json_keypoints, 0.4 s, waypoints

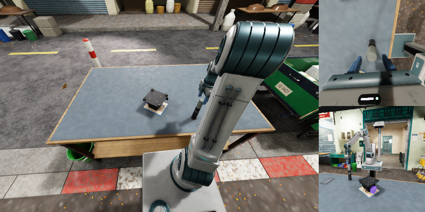R 446 -189 232, 0 0 -100, -100 -6 0, 61. Base. Camera -2 143 757, 62 -6 -78, -10 -99 0
{"arm": {"points": [446.5, -189.5, 352.4, 486.6, -186.8, 232.3, 405.5, -192.0, 232.5]}, "base": [0.0, 0.0, 0.000]}

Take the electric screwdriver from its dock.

{"arm": {"points": [447.0, -190.0, 304.2, 482.4, -187.6, 184.1, 410.2, -192.3, 184.4]}}
